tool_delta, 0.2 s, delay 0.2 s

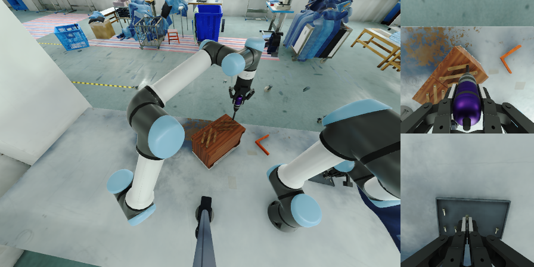R 777 805 286, -1 100 0, -98 -1 20, 2. L 215 489 599, -1 100 -1, 99 1 -14, 36. Camera 856, 0 80 60, 100 0 0

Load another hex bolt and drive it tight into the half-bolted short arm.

R500507490493497504498 L500499503500500500490
